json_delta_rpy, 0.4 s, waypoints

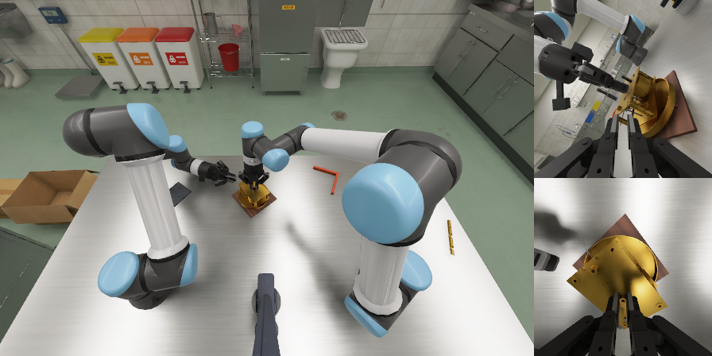R 428 46 112, -12 2 -99, -3 -100 -2, 9. L 488 156 89, -36 -93 -2, -45 19 -87, 12. Camera -86 -1 856, 60 -1 -80, -2 -100 0

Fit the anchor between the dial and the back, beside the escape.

{"right": {"position": {"x": -0.2, "y": -0.2, "z": -1.9}, "rotation": {"roll": 0.0, "pitch": 0.2, "yaw": 0.0}, "grip": 0.00}, "left": {"position": {"x": 15.7, "y": -8.0, "z": -6.5}, "rotation": {"roll": 10.5, "pitch": 22.8, "yaw": -7.7}}}
